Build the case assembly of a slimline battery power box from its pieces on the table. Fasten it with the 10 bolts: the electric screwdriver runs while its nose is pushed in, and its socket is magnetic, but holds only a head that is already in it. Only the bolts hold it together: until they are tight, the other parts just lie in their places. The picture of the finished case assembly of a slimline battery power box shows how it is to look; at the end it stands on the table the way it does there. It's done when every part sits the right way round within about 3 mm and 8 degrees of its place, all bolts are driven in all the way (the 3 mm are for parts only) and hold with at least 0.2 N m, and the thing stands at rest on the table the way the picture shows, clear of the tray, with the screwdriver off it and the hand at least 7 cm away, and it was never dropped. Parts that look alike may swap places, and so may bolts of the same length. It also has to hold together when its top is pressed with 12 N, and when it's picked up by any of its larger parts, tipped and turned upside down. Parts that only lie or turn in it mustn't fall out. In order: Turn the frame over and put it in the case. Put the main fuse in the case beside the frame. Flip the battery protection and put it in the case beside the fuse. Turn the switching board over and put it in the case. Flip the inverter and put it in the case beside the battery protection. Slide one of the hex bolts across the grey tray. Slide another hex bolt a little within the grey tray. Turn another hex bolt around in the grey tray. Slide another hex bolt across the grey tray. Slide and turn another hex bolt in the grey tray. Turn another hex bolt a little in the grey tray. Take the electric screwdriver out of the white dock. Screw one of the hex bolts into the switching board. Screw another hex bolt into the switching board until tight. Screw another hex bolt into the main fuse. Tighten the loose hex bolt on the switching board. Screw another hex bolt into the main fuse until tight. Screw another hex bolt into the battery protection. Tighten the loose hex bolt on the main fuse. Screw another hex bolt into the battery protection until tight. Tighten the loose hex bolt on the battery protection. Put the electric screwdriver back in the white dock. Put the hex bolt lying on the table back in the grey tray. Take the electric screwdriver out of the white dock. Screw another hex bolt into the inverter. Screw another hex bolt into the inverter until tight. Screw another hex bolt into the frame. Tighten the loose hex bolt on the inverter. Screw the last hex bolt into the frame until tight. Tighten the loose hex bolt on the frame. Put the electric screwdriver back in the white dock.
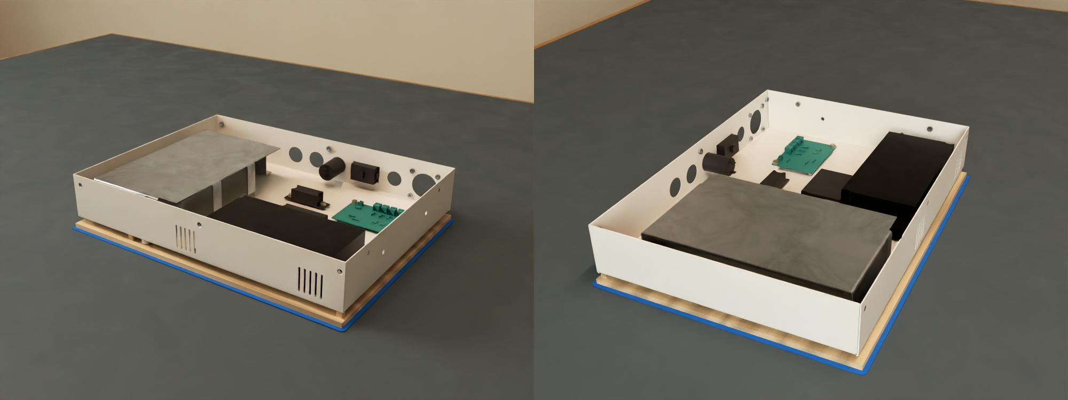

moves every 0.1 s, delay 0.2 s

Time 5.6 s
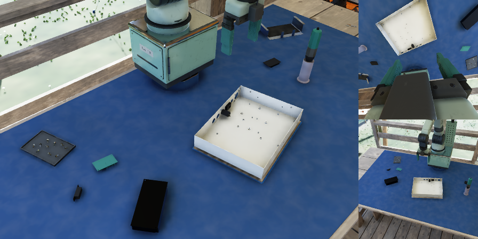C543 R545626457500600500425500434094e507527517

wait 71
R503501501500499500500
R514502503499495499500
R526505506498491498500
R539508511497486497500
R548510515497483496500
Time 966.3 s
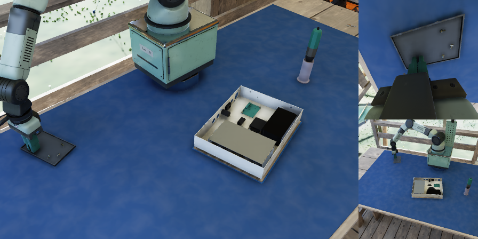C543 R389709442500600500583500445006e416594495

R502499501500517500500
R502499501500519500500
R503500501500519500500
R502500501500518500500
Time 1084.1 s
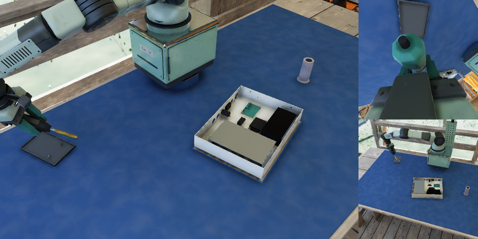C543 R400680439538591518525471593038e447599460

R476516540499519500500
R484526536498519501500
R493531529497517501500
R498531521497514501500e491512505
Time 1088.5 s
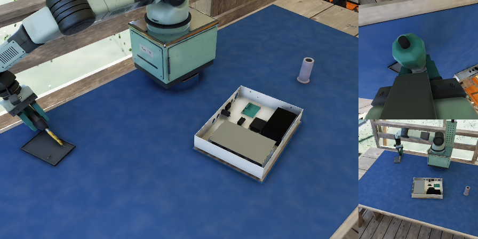C543 R392703462542590492566475571038e435606467

R509500494
R504500497
hold
hold
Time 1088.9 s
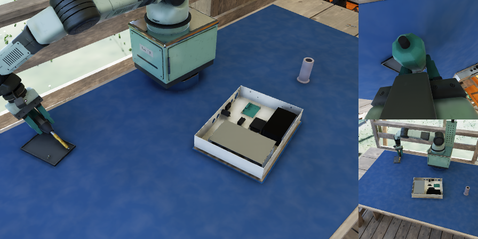C543 R396703459542590492566475571038e438604465

R498499501
R496498503
R493495506
R492494506
R495495504
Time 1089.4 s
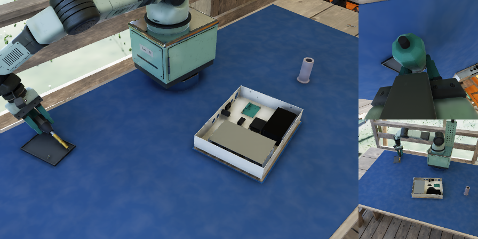C543 R395703460542590493566475571038e438604465

hold
hold
hold
hold
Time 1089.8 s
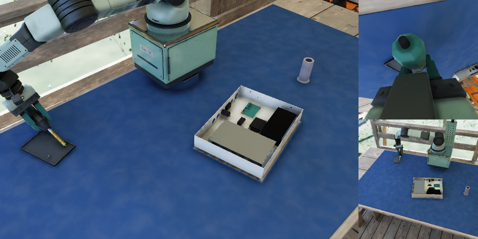C543 R393701461542591493566475571038e437603466

hold
hold
hold
hold
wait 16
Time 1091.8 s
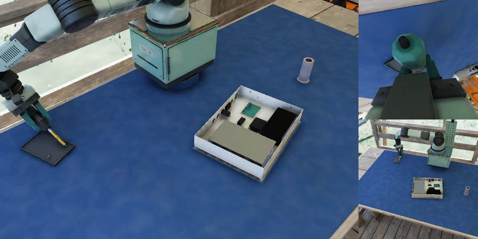C543 R393701461542591493566475571038e437604466

hold
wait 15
R499497499501499500500
R500487496502497502500
R501476492503493504500
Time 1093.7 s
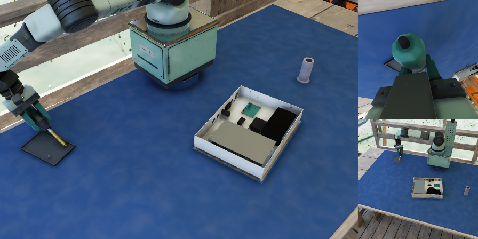C543 R393701461542591493565475571038e437604466

R502463487503489506500e524479487
R504457484505485508500
R509458479505484509500
R516465476505484509500
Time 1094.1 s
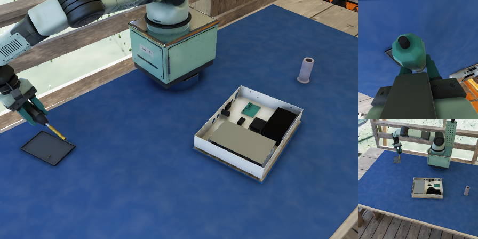C543 R394688457534594504556477579038e446595461

R525472473504483510500
R532478472503483510500
R538484472503483510500
R540488473502484511500e560488489
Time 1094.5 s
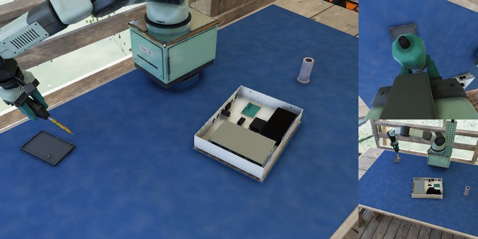C543 R404676446518597516538478590038e466586454

R544491472502483511500
R545492475501484510500
R546491476500484510500
R546491478499484510500
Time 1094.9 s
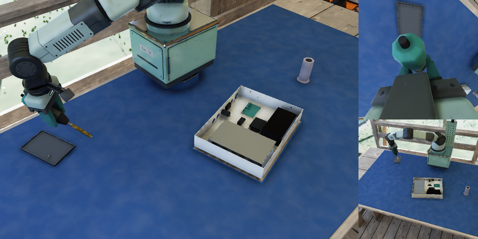C543 R422672435498598520519481596038e491581451

R548491481499483511500
R550492484498483511500e562493516
R549492488498484510500
R551492490497484510500
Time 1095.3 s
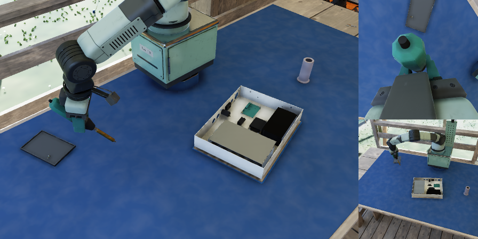C543 R442669426478596515498484599038e517576456

R550492493497484510500
R551492496496484509500
R553492500495483509500
R552493503495484509500
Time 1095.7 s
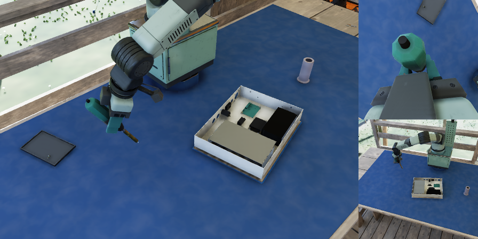C543 R464666423462593503476487596038e540573469

R553494505494484508500e546499546
R555495508494483508500
R552495512493483508500
R549495514493484508500
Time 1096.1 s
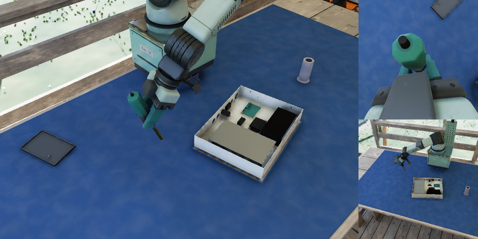C543 R487663425452587484454491588038e560571489

R549496515492484507500
R548497517492484506500
R547497520491484505500
R543499522491484505500
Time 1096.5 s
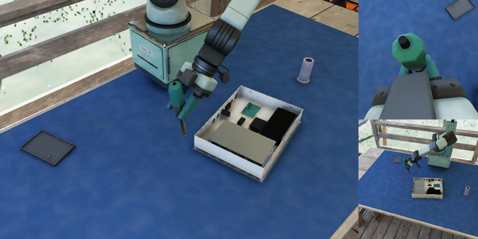C543 R507662432450578463435494576038e572571512

R536507521491484505500
R527516519492485504500
R515524512494490503500
R507528506497494501500
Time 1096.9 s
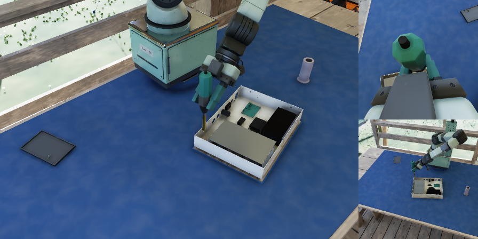C543 R522665440456569442420498559038e576573531

R502527502
R501519500
R500510500
hold
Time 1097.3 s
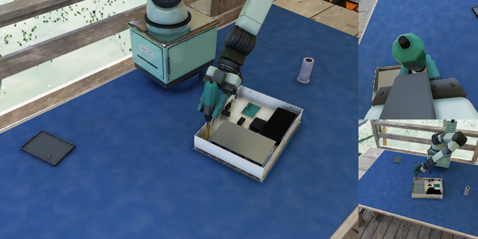C543 R524676442458566438417499555038e577577526

hold
hold
hold
hold
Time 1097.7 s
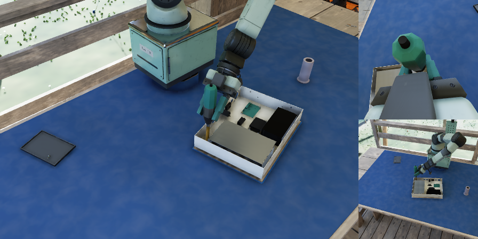C543 R524677442458567438417499555038e577577525

hold
hold
hold
hold
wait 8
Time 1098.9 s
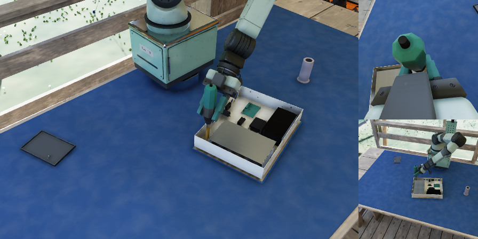C543 R524677442458567438417499555038e577577525

hold
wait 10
R502500499
R503501498
R502501498
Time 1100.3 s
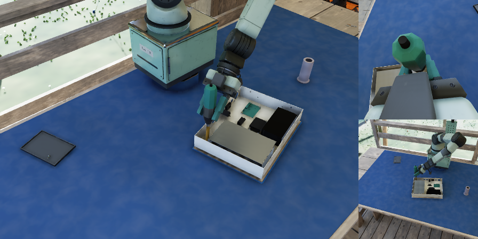C543 R524677442458567438417499555038e577577525

R501500499
R500500500
R500501501
R500502501
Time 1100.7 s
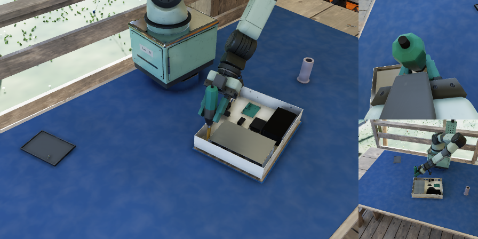C543 R525677441458567438417499555038e578578525

R500502501
hold
hold
hold
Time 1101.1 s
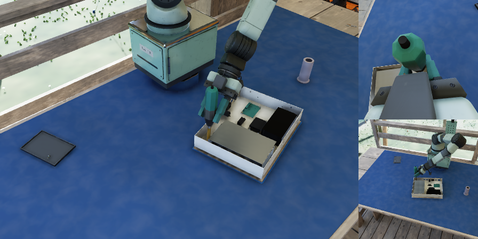C543 R525678441458567438417499555038e578579525

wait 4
R500500500
hold
R500501500
R500501500
R500501500
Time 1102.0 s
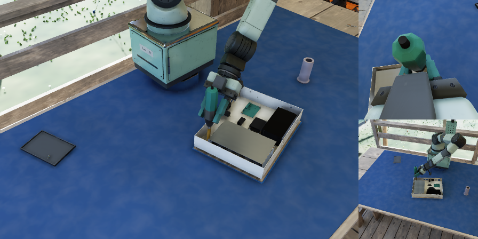C543 R525679441458567438417499555038e578579524

R500501501
hold
hold
hold
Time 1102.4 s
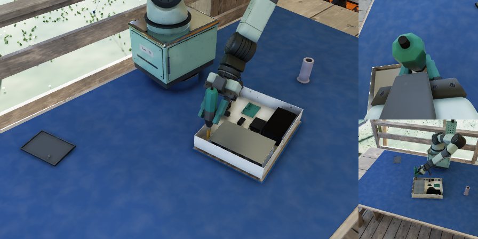C543 R525679441458566438417499555038e578580524

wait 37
R500501500
R500502500
R500503500
R500504500
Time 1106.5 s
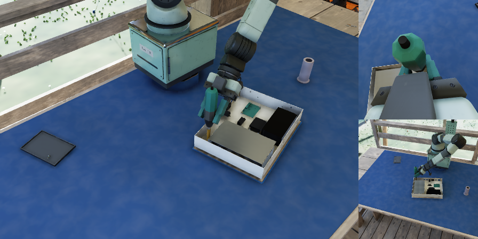C543 R525679441458566438417499555038e578580524

hold
hold
hold
hold
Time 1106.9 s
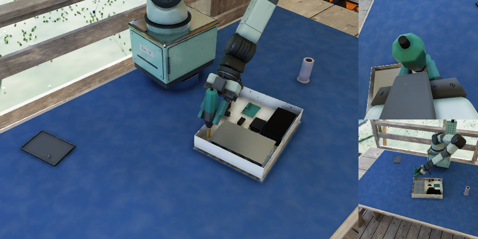C543 R525680441458566438417499555038e578580524

hold
hold
hold
hold
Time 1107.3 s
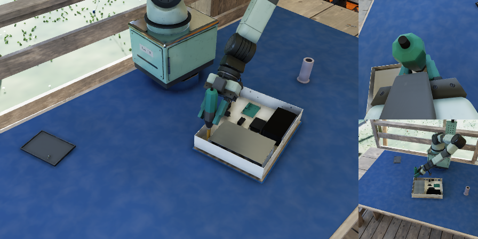C543 R525680441458566438417499555038e578580524

hold
hold
hold
R500500500
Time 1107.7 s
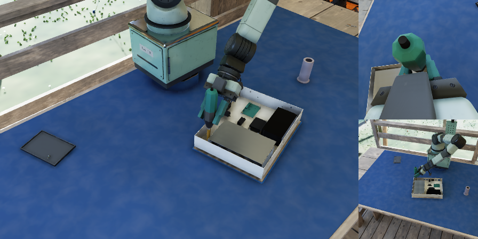C543 R525680441458566438417499555038e578580524

R500498500
R500495500
R500493500
R500490500
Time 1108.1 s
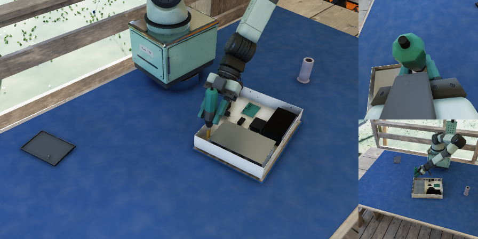C543 R525679441458566438417499555038e578580524

R501490500
R501493500
hold
R500499500
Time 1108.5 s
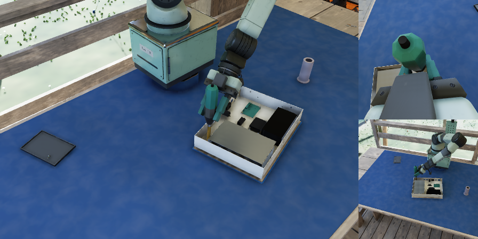C543 R525676441458567438417499555038e578577526

hold
hold
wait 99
R500496501
R499490501
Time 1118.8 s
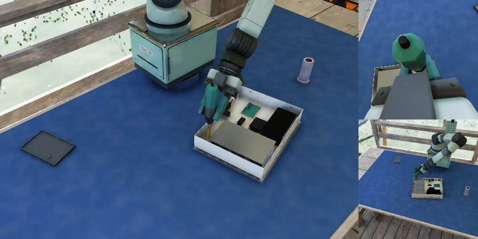C543 R525676441458567438417499555038e578577526

R498485502
R498483502
R500484501499499501500
R506489500499496501500
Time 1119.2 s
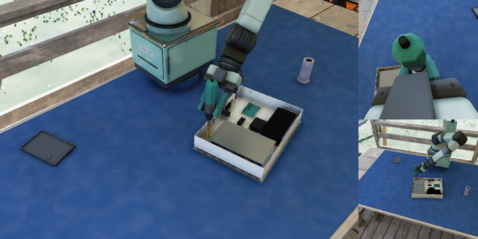C543 R525671442459567438417499555038e576574529

R513493499500492500500
R522497499500487500500
R527499499500484500500
R531499500500482500500
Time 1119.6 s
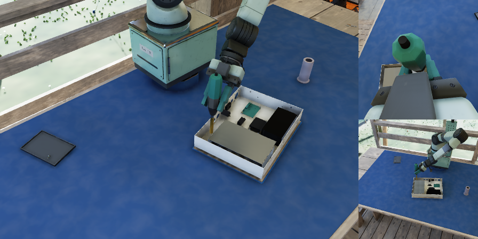C543 R530668441465566434411499545038e573569531

R531499500500481500500
R531499501500481500500
R530499503500482500500
R530499504500482500500
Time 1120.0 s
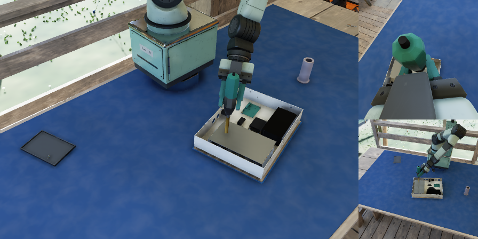C543 R543668442484566427402499520038e568561528

R530499505500482500500
R530499506500482500500
R530499506500481499500
R528499507500481499500
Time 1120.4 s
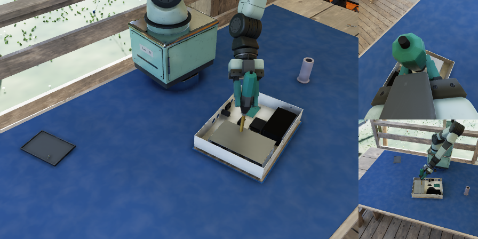C543 R556668443504566425400498493038e565557525

R527500507500482500500
R524503506500483500500
R520507505500485500500
R512515504500489500500
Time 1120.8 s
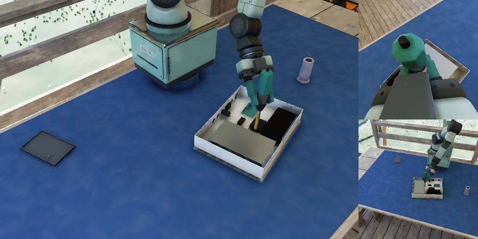C543 R567668446524566429406498466038e562555521

R506520502500492500500
R501519500
R500514500
hold
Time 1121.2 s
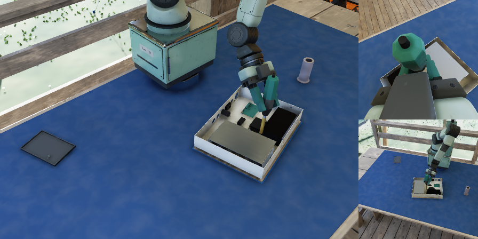C543 R571676447533566433411499455038e566561515

R500501500
hold
hold
hold
hold
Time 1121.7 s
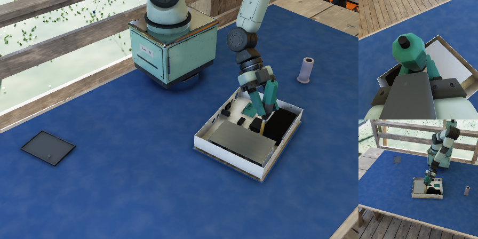C543 R571677447533566433411499455038e567563514

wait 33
R501499501
R502500502
R502501502
R501501502
R500501501
R500502500
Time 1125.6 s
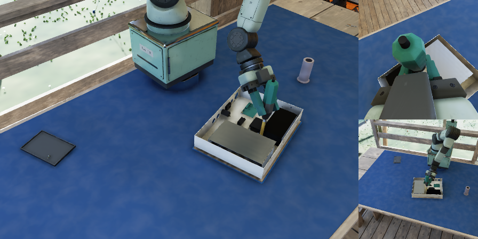C543 R572678448533566433411498455038e568564515

R500502500
hold
hold
hold
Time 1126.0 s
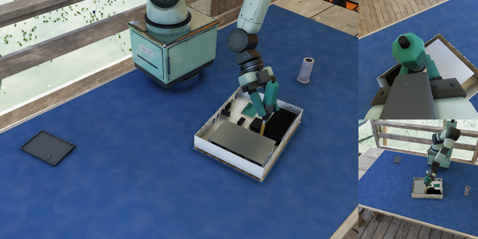C543 R572679448533566432410499455038e568565515

hold
hold
hold
hold
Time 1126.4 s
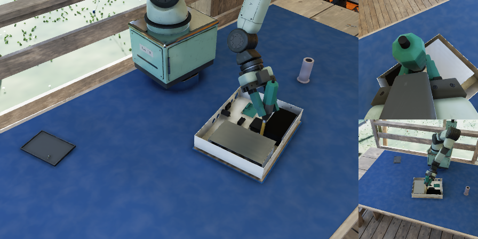C543 R572679448533566432411499455038e568565515

hold
hold
hold
hold
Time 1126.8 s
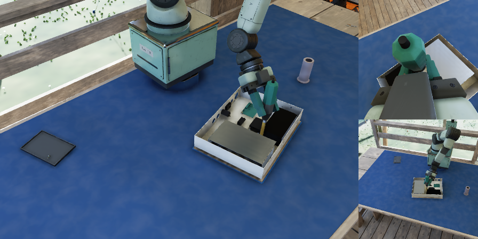C543 R572679448533566432411499455038e568565515

hold
hold
hold
hold
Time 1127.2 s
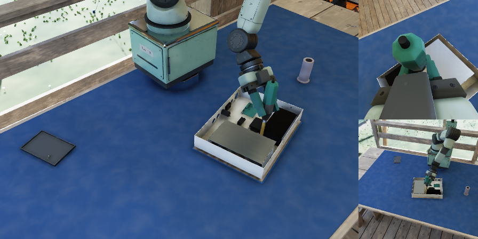C543 R572679448533566432411499455038e568565515

hold
hold
hold
hold
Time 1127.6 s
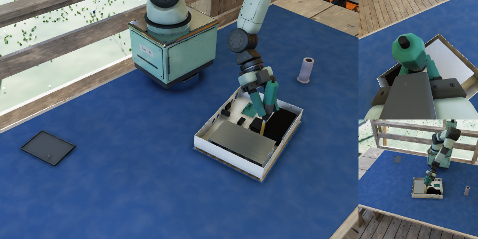C543 R572679448533566432411499455038e568565515

hold
R500502500
R500504501
R500505501
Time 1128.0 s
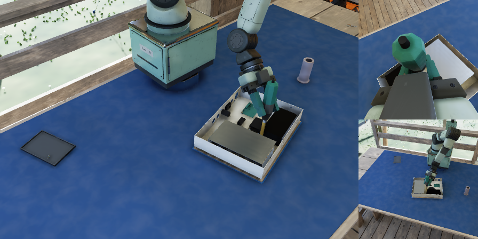C543 R572679448533566432411499455038e568565515

hold
R500504500
hold
hold
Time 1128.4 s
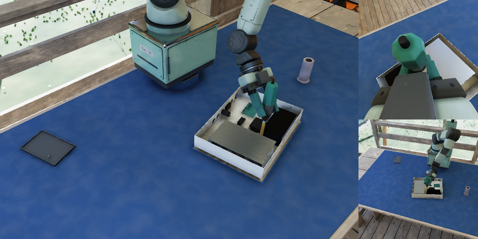C543 R572680448533566432410499455038e569566515

hold
R500502500
hold
hold
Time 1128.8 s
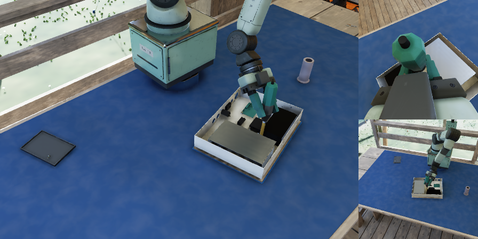C543 R572680448533566432411499455038e569566515

hold
R500503499
hold
hold
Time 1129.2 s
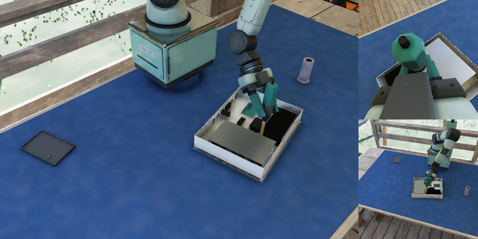C543 R572680448533566432411499455038e569566514

hold
R500502500
hold
hold
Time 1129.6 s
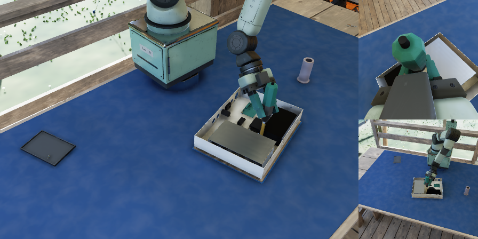C543 R572680448533566433411499455038e569566514

hold
hold
hold
hold
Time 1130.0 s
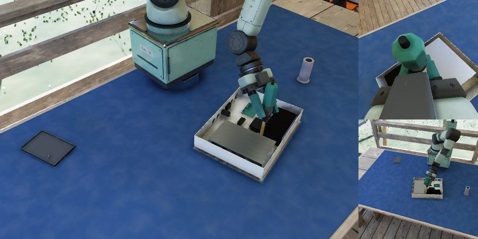C543 R572680448533566432411499455038e569566514

hold
hold
hold
hold
